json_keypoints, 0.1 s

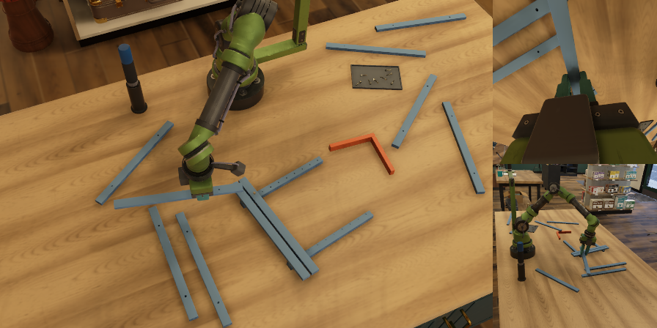R 355 -228 92, -16 4 -99, -96 23 17, 21. Camera 1026 -385 1171, -53 22 -82, 38 92 -1
{"arm": {"points": [374.2, -232.7, 210.0, 374.5, -232.4, 88.3, 335.4, -222.9, 95.0]}}

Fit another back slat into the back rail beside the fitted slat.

{"arm": {"points": [387.1, -202.5, 209.4, 382.7, -202.5, 87.9, 345.5, -204.7, 95.3]}}
